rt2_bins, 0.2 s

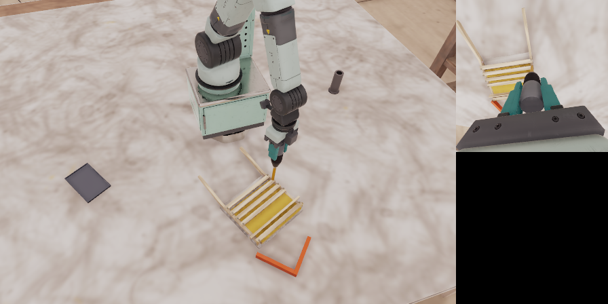R 325 64 193, -1 0 -100, -44 90 0, 36. Camera 901 -280 1010, -59 19 -78, 30 95 0

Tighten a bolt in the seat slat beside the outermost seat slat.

0 128 128 128 128 128 128 254
